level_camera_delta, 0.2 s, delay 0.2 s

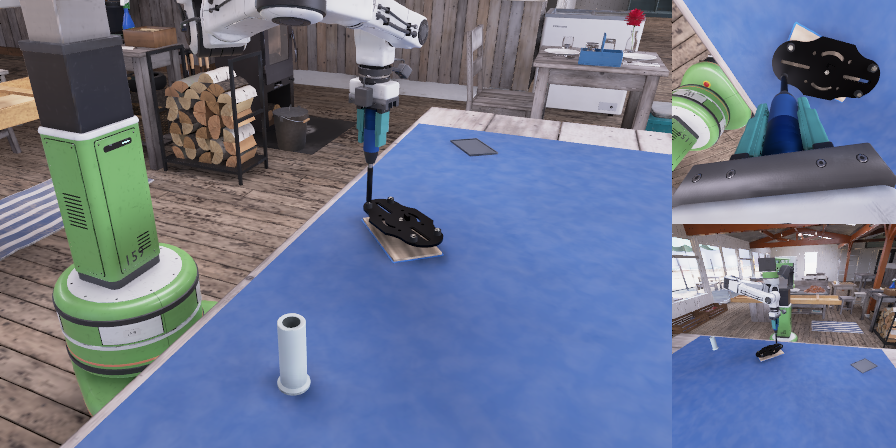R 79 352 1091, 0 100 0, 78 0 -63, 34. Base. Camera 557, 0 46 89, 100 0 0

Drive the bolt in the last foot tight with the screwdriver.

R500502500500500500466
